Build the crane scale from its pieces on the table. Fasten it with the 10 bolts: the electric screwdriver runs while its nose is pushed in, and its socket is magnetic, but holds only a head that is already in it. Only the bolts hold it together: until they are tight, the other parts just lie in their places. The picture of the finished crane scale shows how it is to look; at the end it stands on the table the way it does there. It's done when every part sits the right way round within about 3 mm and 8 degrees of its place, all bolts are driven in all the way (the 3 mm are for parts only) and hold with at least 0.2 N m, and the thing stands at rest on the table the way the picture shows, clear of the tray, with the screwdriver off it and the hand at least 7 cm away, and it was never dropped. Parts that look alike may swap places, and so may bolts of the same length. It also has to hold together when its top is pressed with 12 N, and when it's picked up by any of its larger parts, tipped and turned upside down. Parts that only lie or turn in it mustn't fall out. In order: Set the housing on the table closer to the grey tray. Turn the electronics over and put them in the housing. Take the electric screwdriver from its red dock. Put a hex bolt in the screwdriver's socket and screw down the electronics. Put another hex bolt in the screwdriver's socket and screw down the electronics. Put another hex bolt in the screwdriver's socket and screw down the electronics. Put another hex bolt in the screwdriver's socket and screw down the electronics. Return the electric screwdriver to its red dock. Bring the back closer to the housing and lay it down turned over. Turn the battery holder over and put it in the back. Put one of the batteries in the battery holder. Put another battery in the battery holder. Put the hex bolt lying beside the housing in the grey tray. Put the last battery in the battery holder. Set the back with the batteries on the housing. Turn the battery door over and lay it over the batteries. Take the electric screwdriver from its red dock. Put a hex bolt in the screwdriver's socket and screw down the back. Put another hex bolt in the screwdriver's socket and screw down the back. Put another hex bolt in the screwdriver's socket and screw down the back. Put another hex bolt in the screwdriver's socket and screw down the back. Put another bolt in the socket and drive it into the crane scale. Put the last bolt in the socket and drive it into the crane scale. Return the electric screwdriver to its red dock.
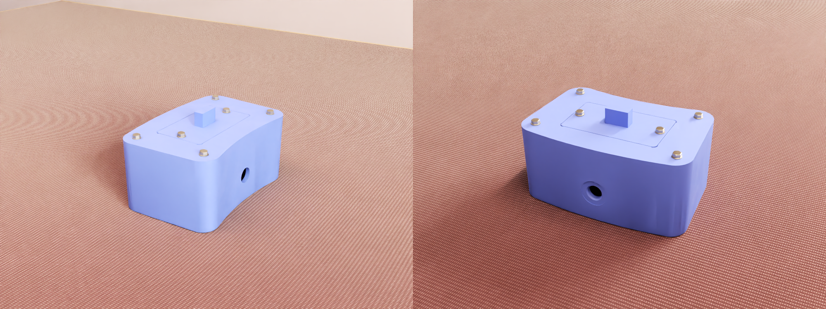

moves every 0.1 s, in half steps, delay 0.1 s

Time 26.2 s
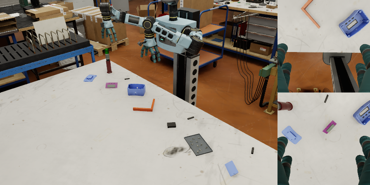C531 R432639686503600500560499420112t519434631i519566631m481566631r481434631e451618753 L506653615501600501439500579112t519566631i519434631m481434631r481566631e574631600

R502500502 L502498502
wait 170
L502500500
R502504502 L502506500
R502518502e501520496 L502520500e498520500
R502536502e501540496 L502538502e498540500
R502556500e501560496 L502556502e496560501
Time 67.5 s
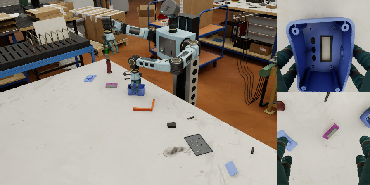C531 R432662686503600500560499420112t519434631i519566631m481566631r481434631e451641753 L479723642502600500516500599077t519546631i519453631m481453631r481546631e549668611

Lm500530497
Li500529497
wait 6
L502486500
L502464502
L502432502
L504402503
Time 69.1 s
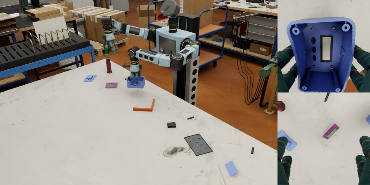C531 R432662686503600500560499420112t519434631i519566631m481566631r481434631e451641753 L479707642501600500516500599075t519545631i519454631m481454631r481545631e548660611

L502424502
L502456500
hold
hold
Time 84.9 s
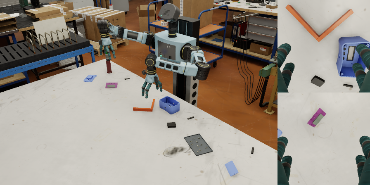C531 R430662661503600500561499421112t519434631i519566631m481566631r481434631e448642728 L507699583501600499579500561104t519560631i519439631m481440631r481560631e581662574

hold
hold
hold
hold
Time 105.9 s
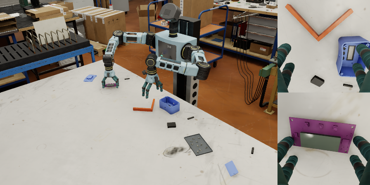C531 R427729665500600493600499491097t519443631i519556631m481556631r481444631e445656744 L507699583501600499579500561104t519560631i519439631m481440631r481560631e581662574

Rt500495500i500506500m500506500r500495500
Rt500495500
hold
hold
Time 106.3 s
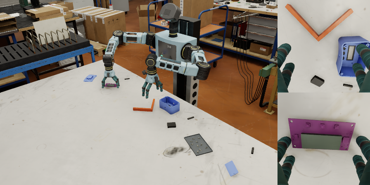C531 R427729665500600493600499491105t519440631i519560631m481560631r481440631e445656744 L507699583501600499579500561104t519560631i519439631m481440631r481560631e581662574

Rt500497500i500503500m500503500r500496500
Rt500497500
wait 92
R499500504500504500500
R497500506500510500500t500505500i500495500m500495500r500505500
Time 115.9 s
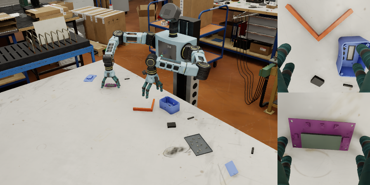C531 R427729665500600493600499491112t519434631i519566631m481566631r481434631e445656744 L507699583501600499579500561104t519560631i519439631m481440631r481560631e581662574

R495500507500514498500
R494502509500514498500t500505500
Rt500501500i500498500m500498500r500502500
R499500504500506500500t500505501i500492502m500492502r500508502
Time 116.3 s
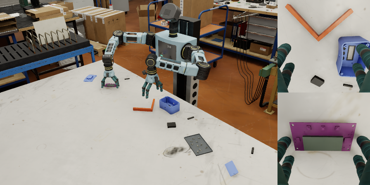C531 R426729666500600493599498484105t519440631i519561631m481561631r481438631e445656744 L507699583501600499579500561104t519560631i519439631m481440631r481560631e581662574

Rt500506501i500491502m500491502r500509502
Rm500492502r500508502
Rt500497499i500504498m500504498r500496498
Rt500495499i500507498r500494498
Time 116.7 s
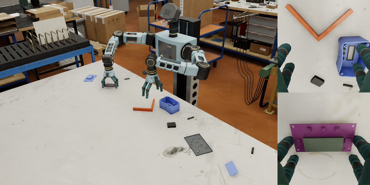C531 R426729666500600493598499482094t519444632i519554633m481553633r481446633e445656744 L507699583501600499579500561104t519560631i519439631m481439631r481560631e581662574

Rt500495499i500507498
Rt500498499i500503499m500503499
hold
Ri500499500
hold
Rt500500501
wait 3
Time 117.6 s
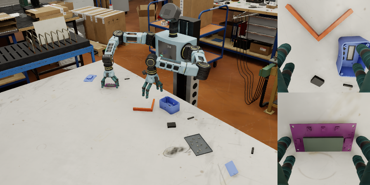C531 R426729666500600493598499482105t519440631i519560631m481560631r481440631e445656744 L507699583501600499579500561104t519560631i519439631m481439631r481560631e581662574

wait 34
Rt500501500i500499500m500499500
R502500502t500503501i500493502m500493502r500506502
R502502502t500505501i500490502m500490502r500510502
Rt500505501i500491502m500491502
Ri500494501m500494501
R502500500t500503500i500495500m500496500r500504500
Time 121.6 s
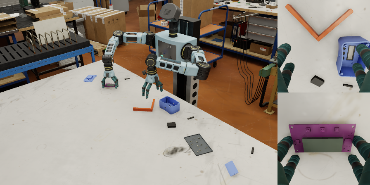C531 R426729666500600493598499482094t519444632i519553633m481551633r481449633e445657744 L507699583501600499579500561104t519560631i519439631m481440631r481560631e581662574

Rt500503500i500494500m500497500r500503500
Rt500504500m500497500
Rt500505501i500494501m500497500r500503500
Ri500493501
Rt500505501m500498500
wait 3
Rt500505500
hold
Ri500492501r500501500
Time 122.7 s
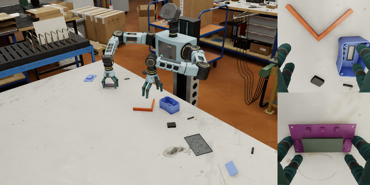C531 R426729666500600493598499482092t519445632i519553632m481546633r481453633e445657744 L507699583501600499579500561104t519560631i519439631m481440631r481560631e581662574

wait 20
Rt500505501
hold
hold
hold
hold
hold
Ri500493500
hold
hold
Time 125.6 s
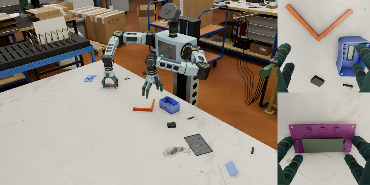C531 R426729666500600493598499482092t519445631i519553632m481546633r481454633e445657744 L507699583501600499579500561104t519560631i519439631m481440631r481560631e581662574

Ri500492501
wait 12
L502482500
L502464500t500497500i500504500m500504500r500497500
L501450504504492501500t500496501i500506502m500506502r500494502
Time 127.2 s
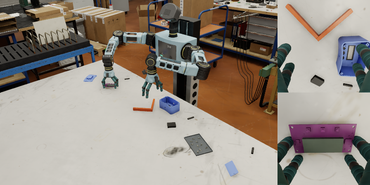C531 R426729666500600493598499482092t519445631i519553631m481546633r481454633e445657744 L507698583501600499579500561104t519560631i519439631m481440631r481560631e581661574

L498448510509482504500t500490502i500515503m500515503r500485503
L495460513519462508500t500485502i500523502m500523502r500477502
L493474517530444512500t500484501i500524501m500524501r500476501
L492488519538428514500t500488500i500519499m500519499r500481499
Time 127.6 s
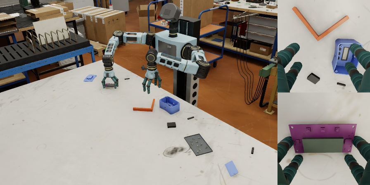C531 R426730666500600493598499482092t519445631i519553631m481546633r481454633e445657744 L506691584498600505571498571074t519547633i519457634m481457634r481543634e580659574

R502496500 L494496521542422514500t500488498i500516497m500516497r500484497
R504480503 L493500523544418515500t500479495i500522492m500522492r500477492
R504458503 L491502525546420513500t500476493i500525490m500525490r500475490
R502428502 L488502528552422506500t500477493i500524490m500524490r500476490
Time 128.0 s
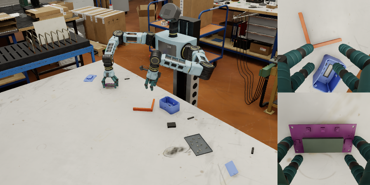C531 R426728666500600493598499482092t519445631i519553631m481546633r481454633e445656744 L504690588484596524536483592030t519527630i519480630m481480630r481519630e586662574

R498404500 L488500530557424501500t500501502i500492503m500492503r500508503
R496388499 L486502530562428496500
R498380502 L488502528564428494500r500516506
R501378504 L488502528565430492500e542510506
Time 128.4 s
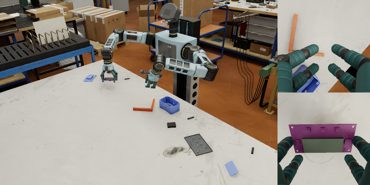C531 R426713666500600493598499482092t519445631i519553631m481546633r481454633e446652746 L502690593470585542497455589024t519521630i519481630m481481630r481518630e592664574

R505380505 L490502529565432492500
R516390499493492497500 L490502529568438487500
R529406489481480492500 L490502529573444482500
R547428477464464485500e506496530 L488504528578450478500
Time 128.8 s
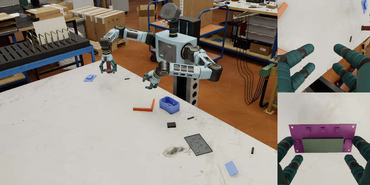C531 R427695666501600491599498484092t519445631i519553631m481546633r481454633e447647747 L499690598456569557465428560030t519523631i519477631m481477631r481523631e599666576

R566452464449452480500 L486504528578452476500
R580468456439442476500 L486506528578454476500
R586476454434438475500 L489506526578454474500
R586480454429440476500 L489506526581460473500
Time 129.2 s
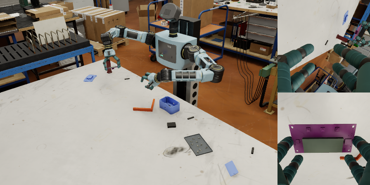C531 R438686659517593467598487513092t519445631i519553631m481545633r481454633e448647752 L497691602446548569444418513030t519523631i519477631m481477631r481523631e602669577

R586482456424444481500 L489506526583470469500
R586482456419448486500 L489506526586478468500
R588484456414454491500 L486506528588482466500
R590486454412458493500 L486506530588484466500
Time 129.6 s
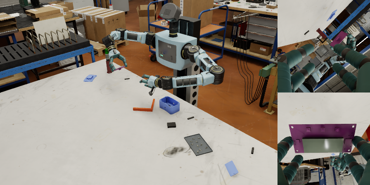C531 R450683652537575445589489544092t519445631i519553631m481545633r481454633e448655758 L495691606440527575433431472030t519523631i519477631m481477631r481523631e604672577

R593486453411462495500 L486504532586486468500
R590490446421468497500 L476504542568488473500e482524501
R583496439433476497500 L461504556549492481500
R571504438456484498500 L452502560
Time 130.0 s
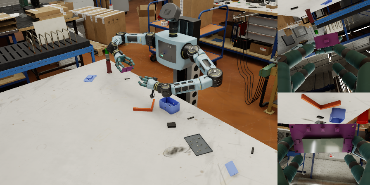C531 R467679643555540426575516564092t519445631i519553631m481545633r481454633e449664761 L491692612436501577427468439030t519523631i519477631m481477631r481523631e602676578

R558510442474492497500 L454500558511498496500
R539510459 L467498543
R523506478
hold
